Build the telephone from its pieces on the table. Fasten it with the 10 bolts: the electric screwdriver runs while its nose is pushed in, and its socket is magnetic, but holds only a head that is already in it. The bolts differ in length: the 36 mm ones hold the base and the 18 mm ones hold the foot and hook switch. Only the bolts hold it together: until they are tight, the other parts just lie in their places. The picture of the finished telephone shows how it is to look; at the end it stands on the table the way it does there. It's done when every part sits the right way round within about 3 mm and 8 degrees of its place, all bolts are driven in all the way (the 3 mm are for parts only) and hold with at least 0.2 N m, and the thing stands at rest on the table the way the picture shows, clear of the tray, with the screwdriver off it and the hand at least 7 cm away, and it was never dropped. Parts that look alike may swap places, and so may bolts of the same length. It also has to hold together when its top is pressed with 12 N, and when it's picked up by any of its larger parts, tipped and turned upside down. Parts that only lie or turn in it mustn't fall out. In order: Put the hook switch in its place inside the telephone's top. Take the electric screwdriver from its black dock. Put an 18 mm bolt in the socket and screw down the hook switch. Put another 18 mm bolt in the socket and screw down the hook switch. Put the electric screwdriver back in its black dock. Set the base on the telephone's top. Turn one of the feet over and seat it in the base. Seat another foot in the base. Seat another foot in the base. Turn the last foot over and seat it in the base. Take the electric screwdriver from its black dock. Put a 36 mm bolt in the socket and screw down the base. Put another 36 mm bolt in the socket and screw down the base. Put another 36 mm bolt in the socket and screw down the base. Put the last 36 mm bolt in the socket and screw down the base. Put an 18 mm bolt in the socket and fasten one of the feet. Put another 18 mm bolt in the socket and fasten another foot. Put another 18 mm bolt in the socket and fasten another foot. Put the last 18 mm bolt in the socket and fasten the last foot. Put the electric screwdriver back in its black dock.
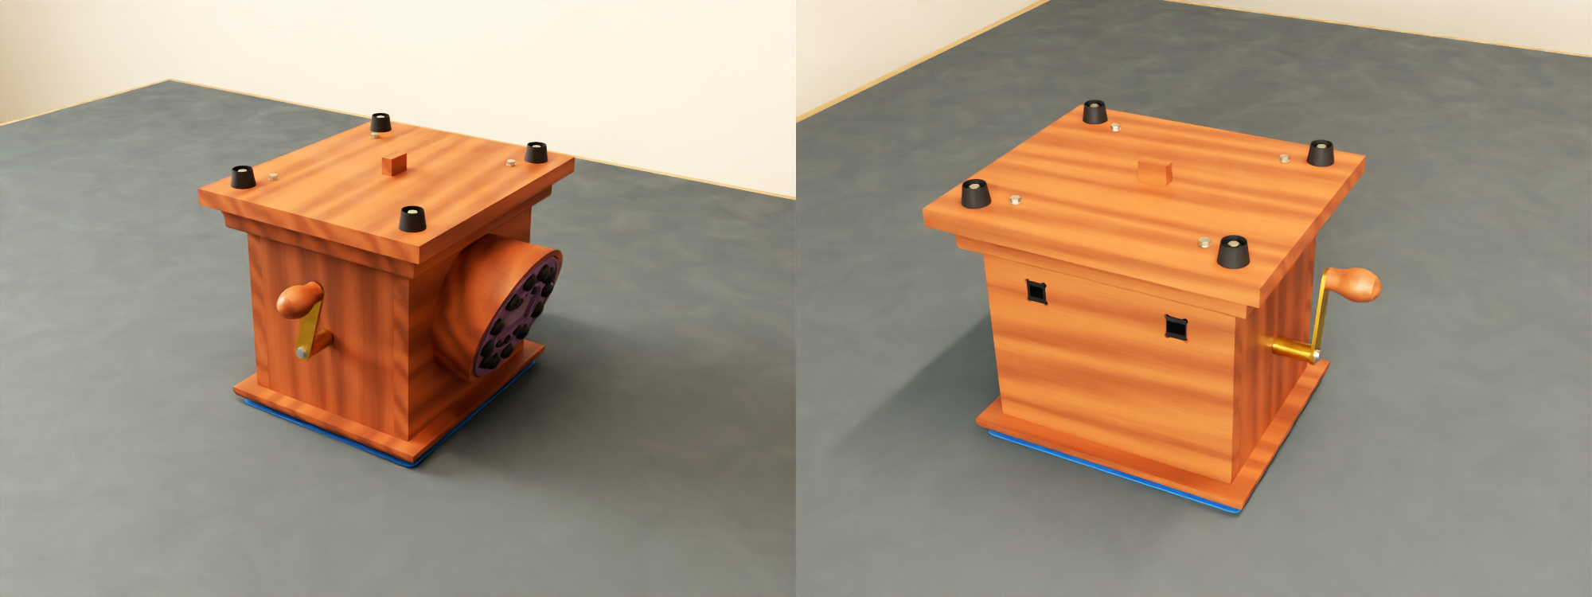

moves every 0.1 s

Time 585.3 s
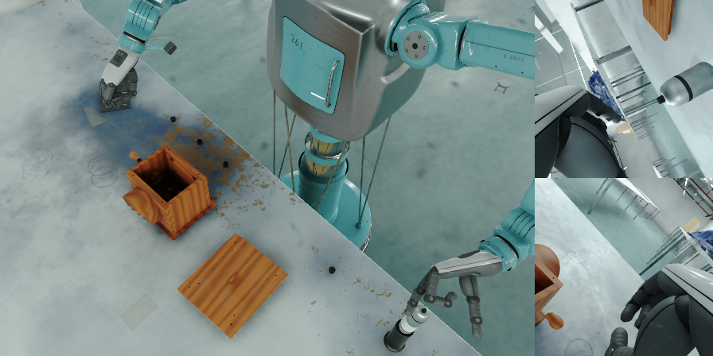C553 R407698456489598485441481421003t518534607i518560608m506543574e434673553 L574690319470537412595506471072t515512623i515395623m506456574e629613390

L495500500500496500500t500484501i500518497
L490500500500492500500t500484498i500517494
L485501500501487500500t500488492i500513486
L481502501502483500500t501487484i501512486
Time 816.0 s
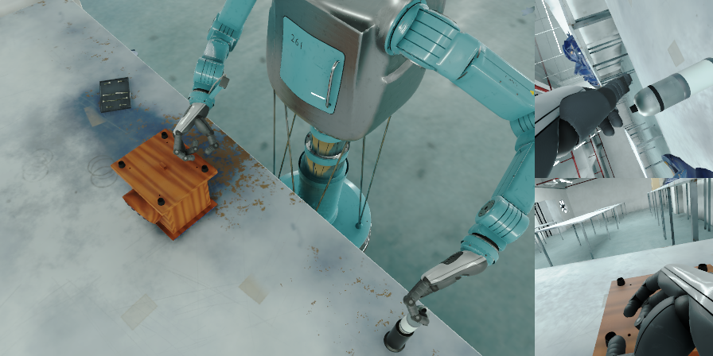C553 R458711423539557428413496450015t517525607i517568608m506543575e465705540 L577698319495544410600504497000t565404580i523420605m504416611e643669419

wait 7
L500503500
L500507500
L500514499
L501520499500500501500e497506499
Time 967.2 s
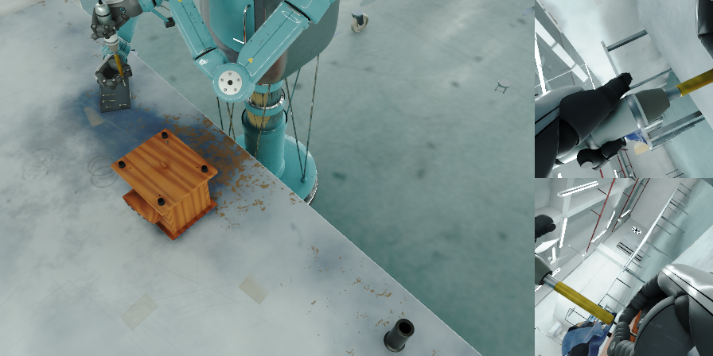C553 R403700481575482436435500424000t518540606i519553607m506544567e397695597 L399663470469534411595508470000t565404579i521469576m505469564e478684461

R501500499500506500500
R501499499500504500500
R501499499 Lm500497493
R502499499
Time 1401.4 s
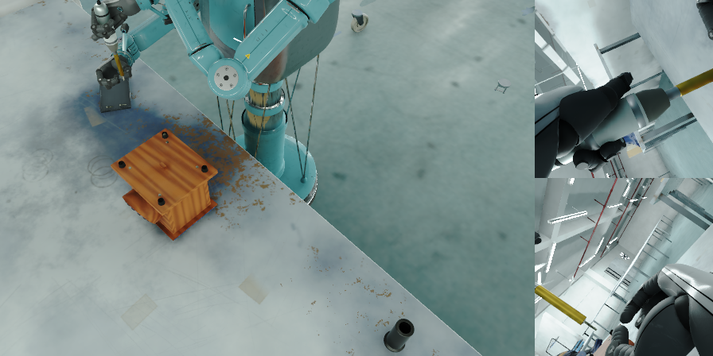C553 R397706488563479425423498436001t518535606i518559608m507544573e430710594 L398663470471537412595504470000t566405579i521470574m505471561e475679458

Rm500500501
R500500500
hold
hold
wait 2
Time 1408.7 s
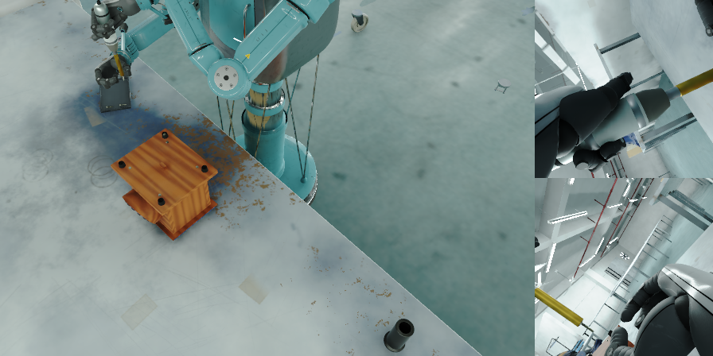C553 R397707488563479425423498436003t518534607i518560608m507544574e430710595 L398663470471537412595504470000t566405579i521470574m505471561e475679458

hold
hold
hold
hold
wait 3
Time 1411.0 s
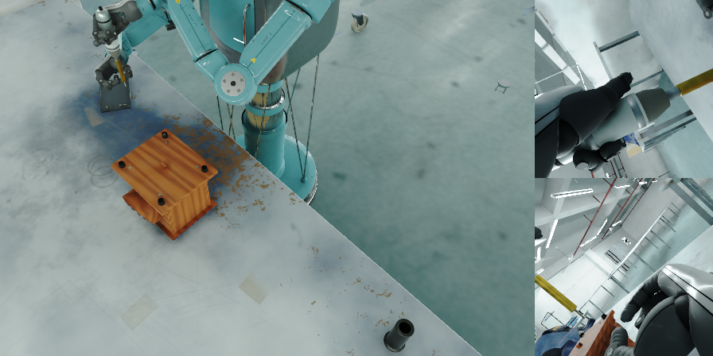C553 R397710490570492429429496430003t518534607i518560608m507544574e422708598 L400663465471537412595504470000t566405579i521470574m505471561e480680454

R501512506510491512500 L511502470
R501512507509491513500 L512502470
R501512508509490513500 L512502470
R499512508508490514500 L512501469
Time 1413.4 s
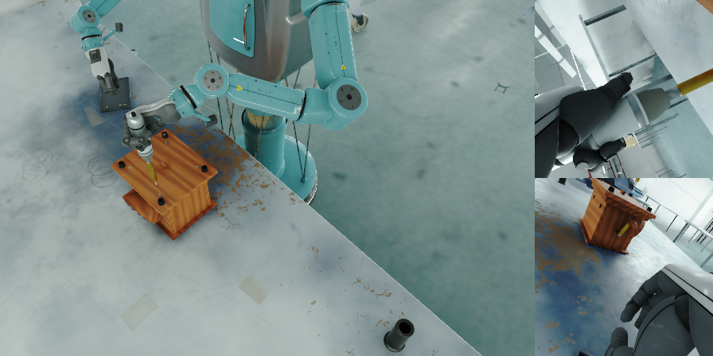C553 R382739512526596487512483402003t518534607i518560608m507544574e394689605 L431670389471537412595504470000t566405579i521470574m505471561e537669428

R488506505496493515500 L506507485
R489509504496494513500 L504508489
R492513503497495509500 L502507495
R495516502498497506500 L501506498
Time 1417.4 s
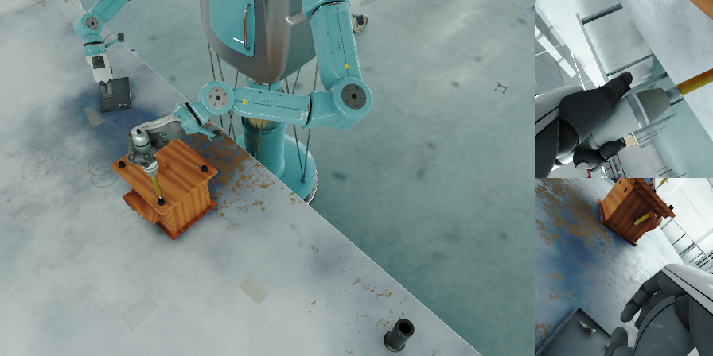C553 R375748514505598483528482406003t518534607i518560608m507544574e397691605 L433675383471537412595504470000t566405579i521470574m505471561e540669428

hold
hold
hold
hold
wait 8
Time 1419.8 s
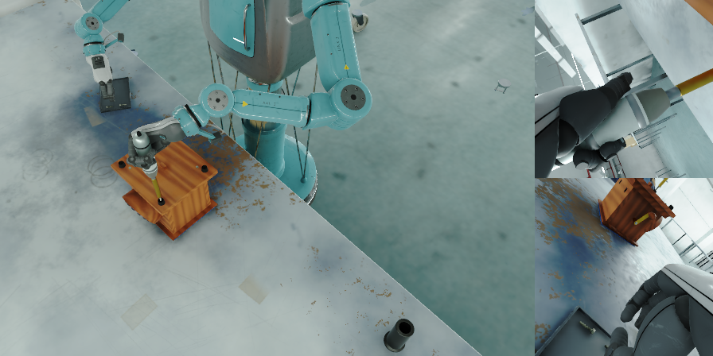C553 R375748514505598483528482406003t518534607i518560608m507544574e397691605 L433676383471537412595504470000t566405579i521470574m505471561e540670429

L500502500
L501502500
L501501500
L501501501
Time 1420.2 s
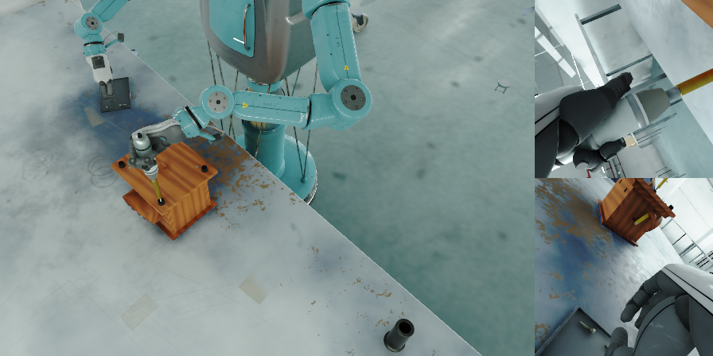C553 R375748514505598483528482406003t518534607i518560608m507544574e397691605 L433677383471537412595504470000t566405579i521470574m505471561e540670429

L501502501
L500502501
L500502501
L500503501
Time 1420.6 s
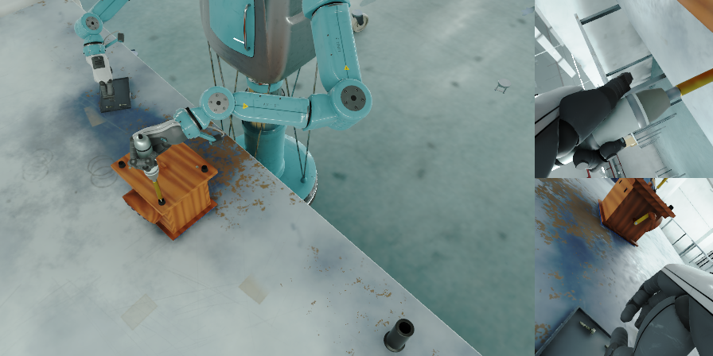C553 R375748514505598483528482406003t518534607i518560608m507544574e397691605 L433679383471537412595504470000t566405579i521470574m505471561e540671429

hold
L500502500
L500502500
hold
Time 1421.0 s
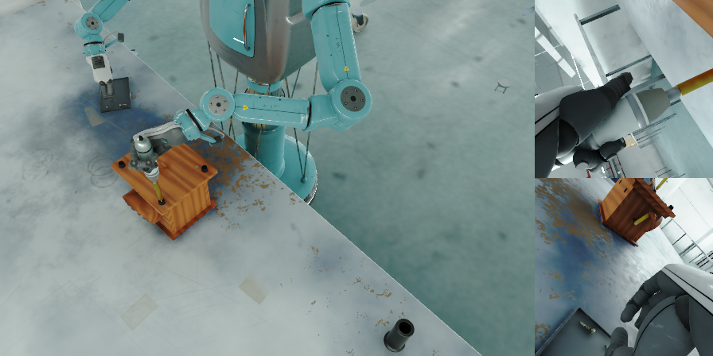C553 R375748514505598483528482406003t518534607i518560608m507544574e397691605 L433680383471537412595504470000t566405579i521470574m505471561e540671430

L501501500
hold
L500502500
L500499500
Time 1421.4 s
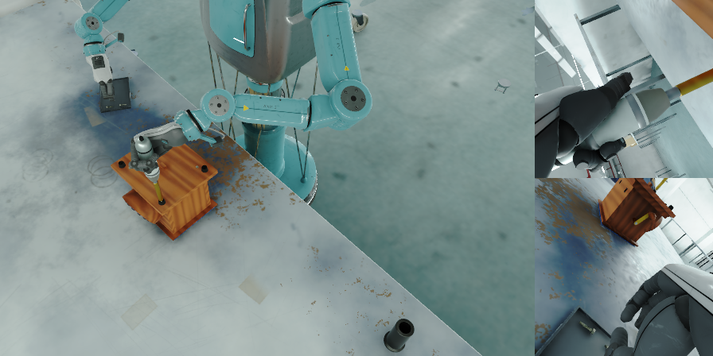C553 R375748514505598483528482406003t518534607i518560608m507544574e397691605 L434680383471537412595504470000t566405579i521470574m505471561e540671430

hold
hold
hold
hold
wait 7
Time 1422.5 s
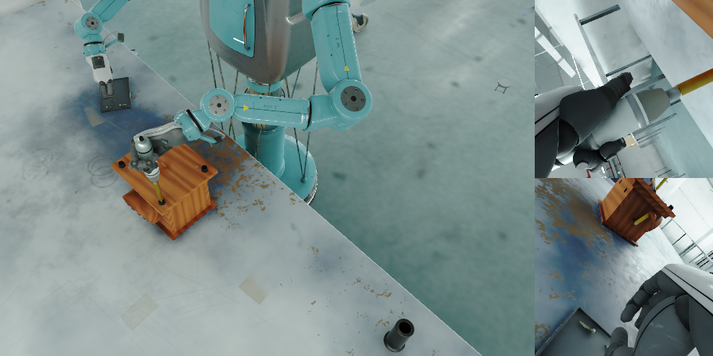C553 R375748514505598483528482406003t518534607i518560608m507544574e397691605 L434680383471537412595504470000t566405579i521470574m505471561e540671430

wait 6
L500501500
hold
L500503501
L500505501
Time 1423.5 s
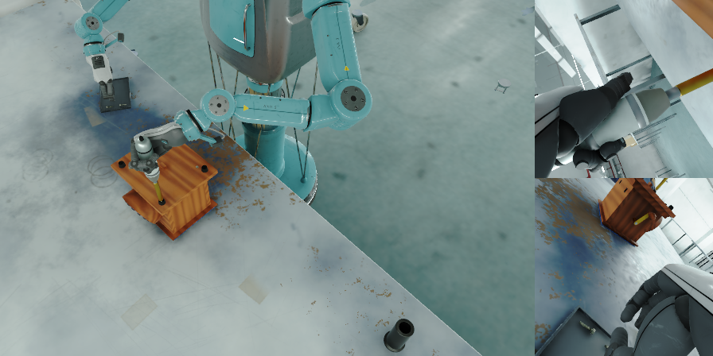C553 R375748514505598483528482406003t518534607i518560608m507544574e397691605 L434680383471537412595504470000t566405579i521470574m505471561e540671430

L500507500
L500507500
L500507500
L500507500
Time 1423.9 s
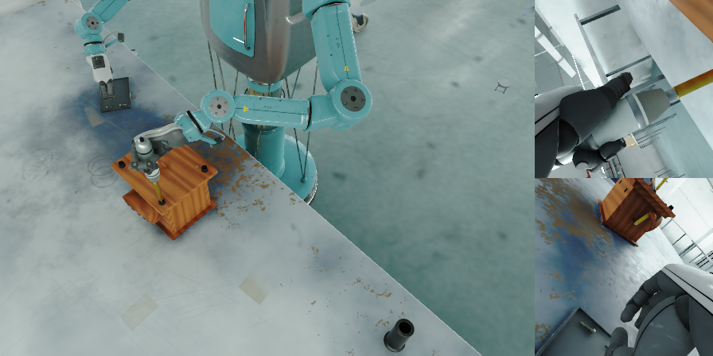C553 R375748514505598482528482406003t518534607i518560608m507544574e397691605 L434681383471537412595505470000t566405579i521470574m504471561e540672430

L500507500
hold
hold
hold
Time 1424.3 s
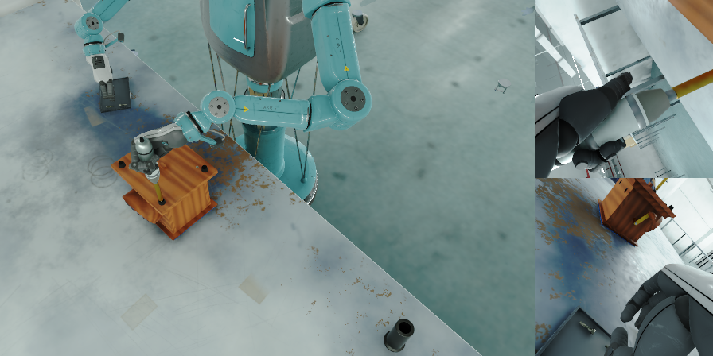C553 R375748514505598482528482406003t518534607i518560608m507544574e397691605 L434681383471537412595505470000t566405579i521470574m504471561e540672430

L500507500
hold
hold
hold
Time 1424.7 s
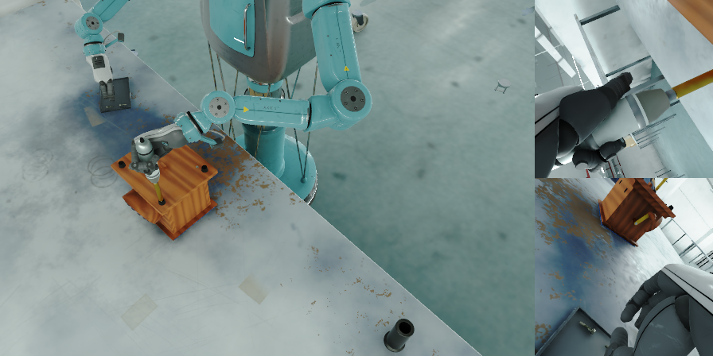C553 R375748514505598482528482406003t518534607i518560608m507544574e397691605 L434681383471537412595505470000t566405579i521470574m504471560e540672430

hold
hold
hold
L500507500
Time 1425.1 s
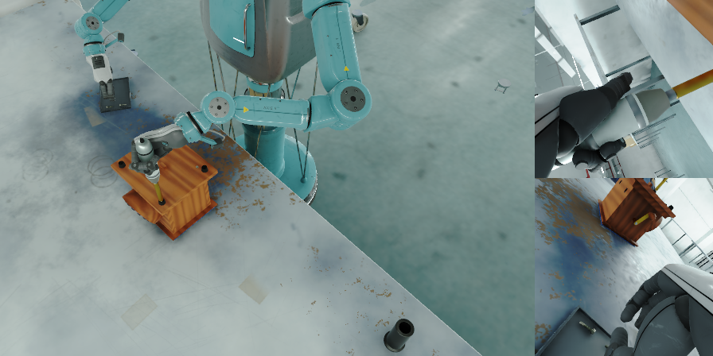C553 R375748514505598482528482406003t518534607i518560608m507544574e397691605 L434681383471537412595505470000t566405579i521470574m504471560e540672430

hold
hold
hold
hold
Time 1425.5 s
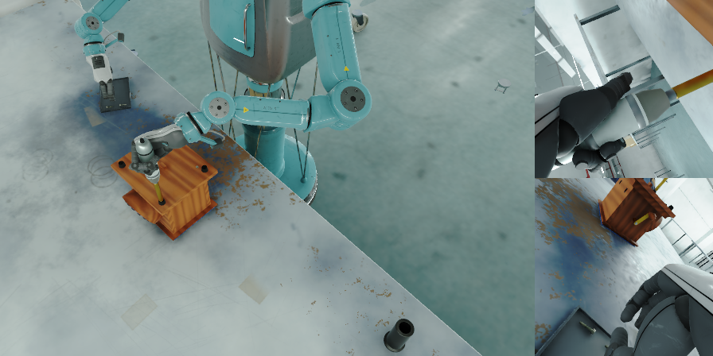C553 R375748514505598482528482406003t518534607i518560608m507544574e397691605 L434681383471538412595505470000t566405579i521470574m504471560e540672430

hold
hold
hold
hold
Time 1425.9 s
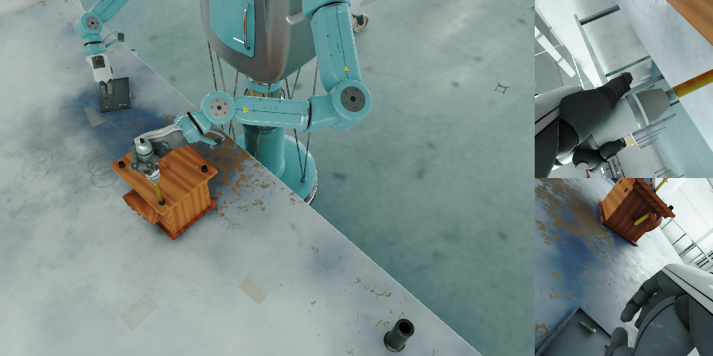C553 R375748514505598482528482406003t518534607i518560608m507544574e397691605 L434682383471537412595505470000t566405579i521470574m504471561e540672430

hold
L500507501
hold
hold
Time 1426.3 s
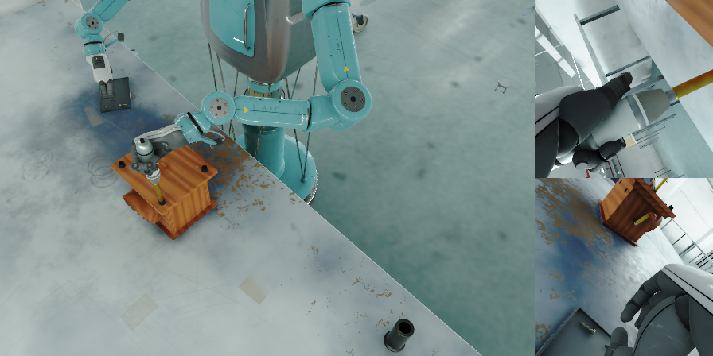C553 R375748514505598482528482406003t518534607i518560608m507544574e397691605 L434682383471537412595505470000t566405579i521470574m504471560e540672430

hold
hold
hold
L500507500
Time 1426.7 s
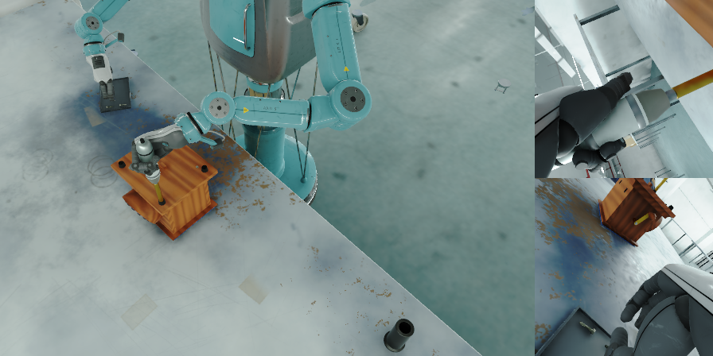C553 R375748514505598482528482406003t518534607i518560608m507544574e397691605 L434682383471537412595504470000t566405579i521470574m504471560e540672430

hold
hold
hold
hold
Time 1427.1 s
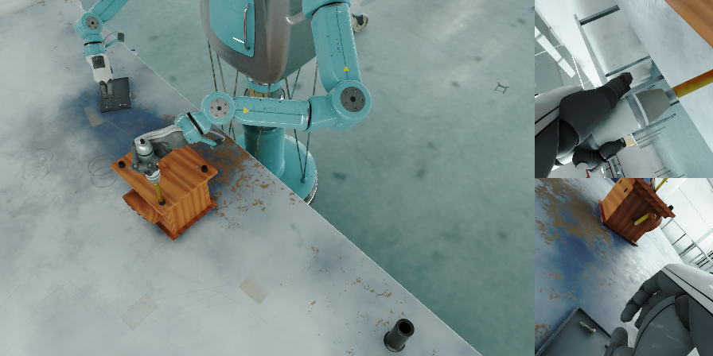C553 R375748514505598482528482406003t518534607i518560608m507544574e397691605 L434682383471537412595505470000t566405579i521470574m504471560e540672430

hold
hold
L500507500
hold
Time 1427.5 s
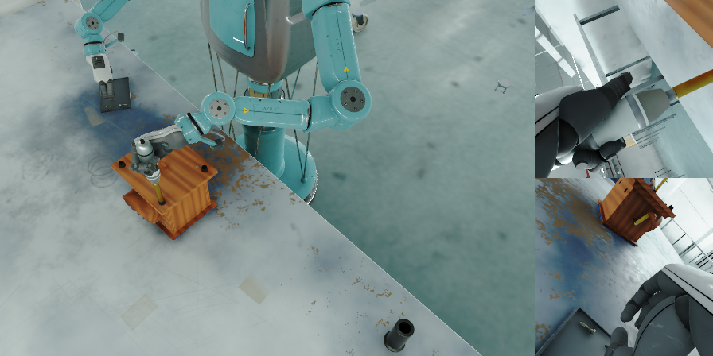C553 R375748514505598482528482406003t518534607i518560608m507544574e397691605 L434682383471537412595505470000t566405579i521470574m504471560e540672430

hold
hold
hold
L500507500
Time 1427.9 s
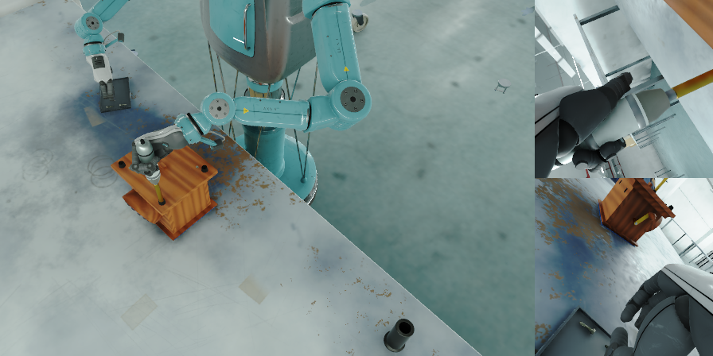C553 R375748514505598482528482406003t518534607i518560608m507544574e397691605 L434682383471537412595505470000t566405579i521470574m504471560e540672430

hold
hold
hold
hold
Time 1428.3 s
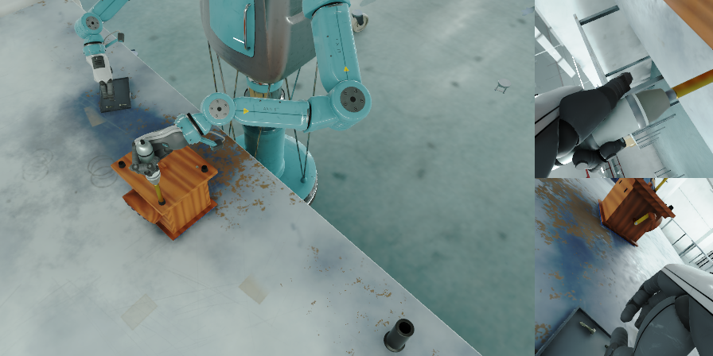C553 R375748514505598482528482406003t518534607i518560608m507544574e397691605 L434682383471537412595505470000t566405579i521470574m504471560e540673430

hold
hold
hold
hold
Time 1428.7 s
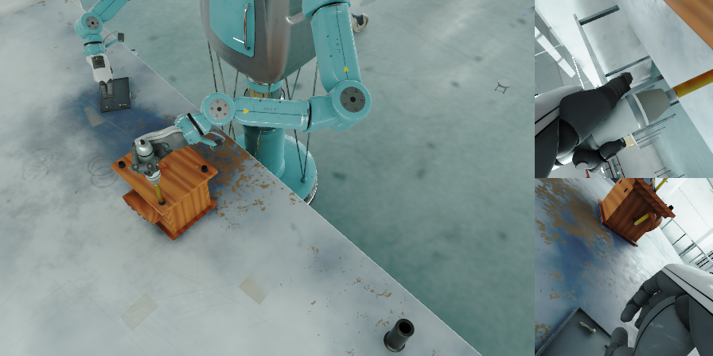C553 R375748514505598482528482406003t518534607i518560608m507544574e397691605 L434682383471537412595505470000t566405579i521470574m504471560e540673430

hold
hold
hold
hold
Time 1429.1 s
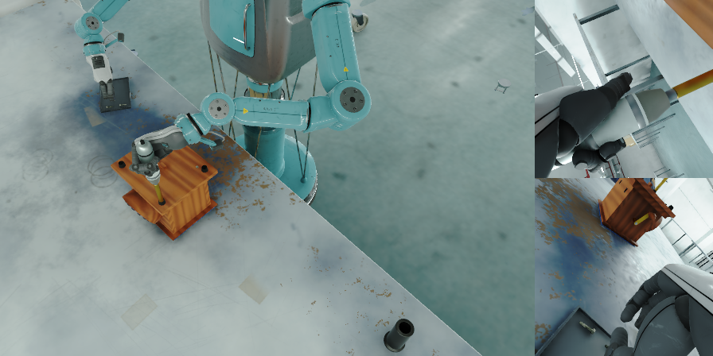C553 R375748514505598482528482406003t518534607i518560608m507544574e397691605 L433683383471537412595505471000t566405579i521470574m504471560e540673430

hold
hold
hold
hold
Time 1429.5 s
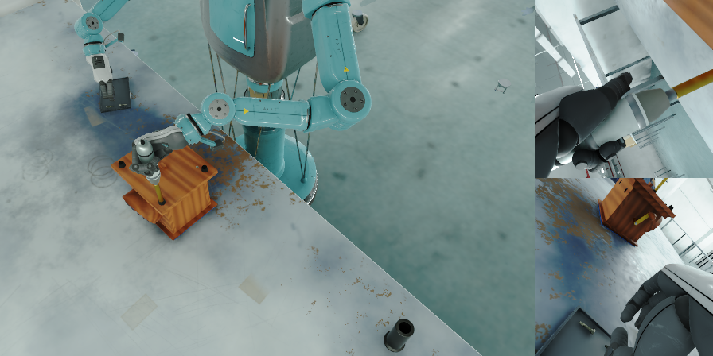C553 R375748514505598482528482406003t518534607i518560608m507544574e397691605 L433683383471537412595505470000t566405579i521470574m504471560e540673430

hold
hold
hold
hold
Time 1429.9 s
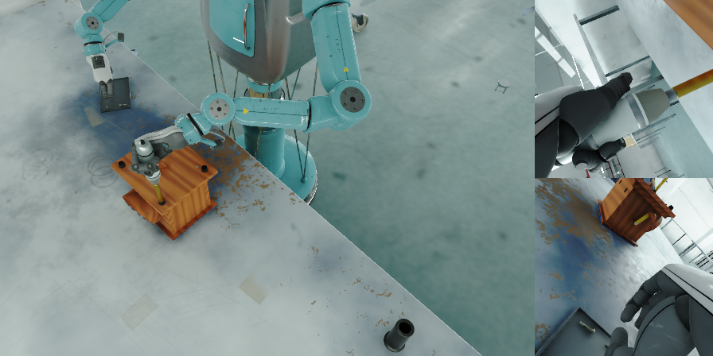C553 R375748514505598482528482406003t518534607i518560608m507544574e397691605 L433683383471537412595505470000t566405579i521470574m504471560e540673430

hold
hold
hold
hold
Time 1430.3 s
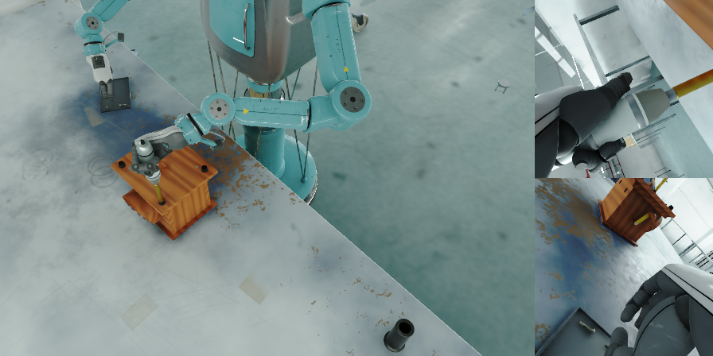C553 R375748514505598482528482406003t518534607i518560608m507544574e397691605 L434683383471537412595505470000t566405579i521470574m504471560e540673430

hold
hold
hold
hold
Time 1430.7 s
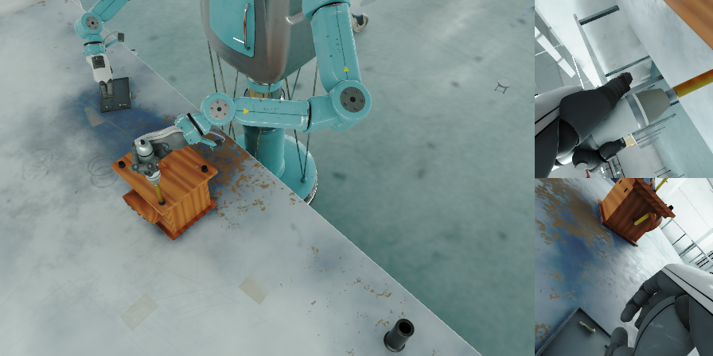C553 R375748514505598482528482406003t518534607i518560608m507544574e397691605 L434683383471537412595505470000t566405579i521470574m504471560e540673430

hold
hold
hold
hold
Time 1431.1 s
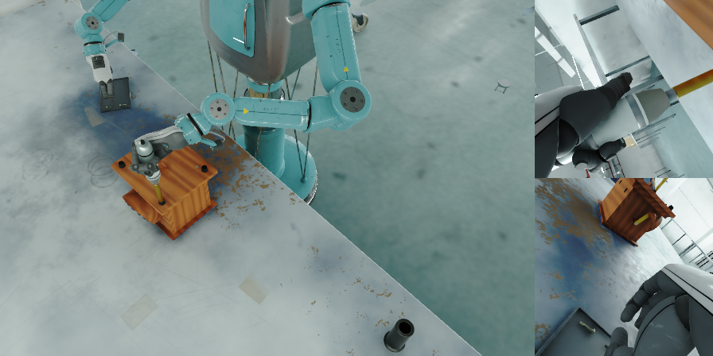C553 R375748514505598482528482406003t518534607i518560608m507544574e397691605 L434683383471537412595505470000t566405579i521470574m504471560e540673430

hold
hold
hold
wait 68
R500501500
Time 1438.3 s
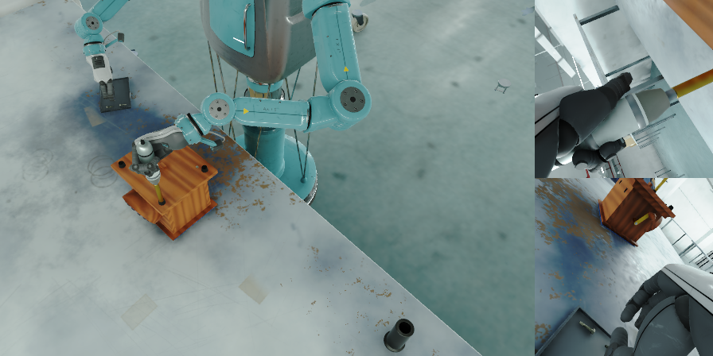C553 R375748514505598482528482406003t518534607i518560608m507544574e397691605 L434683383471537412595505470000t566405579i521470574m504471560e540673430

R502503500 L500505501
R504507500 L500502501
R506512501 L500498500
R506515502 L500494502
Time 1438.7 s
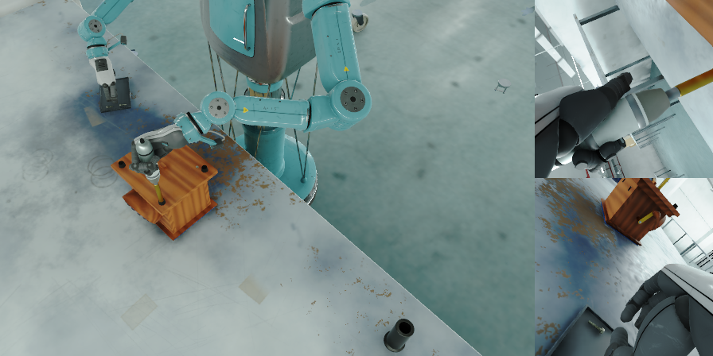C553 R377752515505598483528482406003t518534607i518560608m507544574e398692605 L434682383471538412595504470000t566405579i521470574m505471560e540672430

R506515501 L498489507
R505514501 L495483514
R503511502 L491482526
R501508502 L487486536
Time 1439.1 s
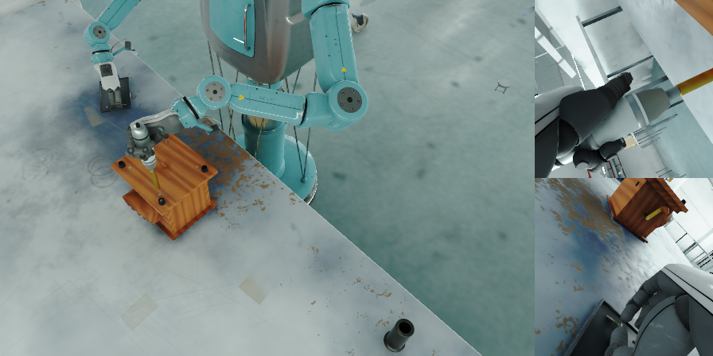C553 R378757515505598483528482406003t518534607i518560608m507544574e400694604 L431676391471537412595504470000t566405579i521470574m505471561e538672430

R499505501 L483489543
R499503502 L482490546
R499502503501500501500 L482490547
R499502503503500501500 L482490547
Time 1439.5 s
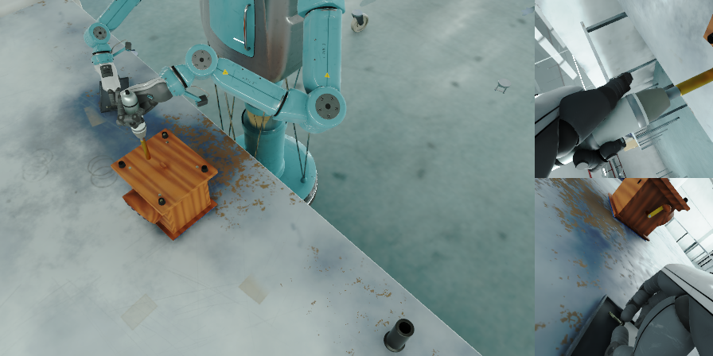C553 R378758516504599484528483405002t518535606i518560608m507544574e400694604 L423672409471537412595504470000t566405579i521470574m505471561e527677432

R500502504505499501500t499498501 L481490547
R500501505506499502500 L481490547
R501501505507500502500t499497501 L481491547
R501501505507500502500t500497502 L482491547
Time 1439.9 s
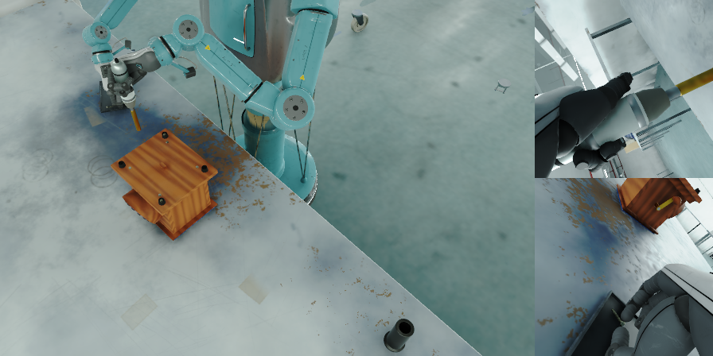C553 R378758518502600493529492405003t517534606i518560608m507544574e398693605 L415668429471537412595504470000t566405579i521470574m505471561e511682436

R501500505505500501500 L482491547501500500500
R501500505503500501500 L483490547
R501498504 L483490548
R500495502500501500500 L483491548
